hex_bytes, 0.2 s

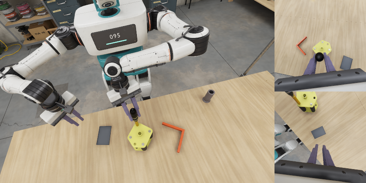R -344 564 229, 0 100 1, -56 1 -83, 20. L -74 567 244, 19 92 -34, -88 0 -48, 30. Base. Camera 799, -9 83 55, 99 11 0

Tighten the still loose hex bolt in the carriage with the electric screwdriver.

800800800800800800D88800800800800800800D92800800800
